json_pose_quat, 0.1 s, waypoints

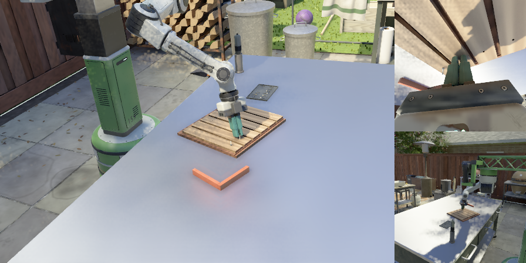R 734 -338 800, 26 -22 -94, 59 81 -3, 6. Base. Camera 1255 -1514 1559, -44 75 -50, 89 45 -10
{"arm": {"position": [0.734, -0.338, 0.800], "rotation": [0.163, 0.303, 0.937, -0.067], "gripper": 0.006}, "base": [0.000, 0.000, 0.000]}

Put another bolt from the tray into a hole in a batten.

{"arm": {"rotation": [0.159, 0.305, 0.937, -0.068], "gripper": 0.004}}
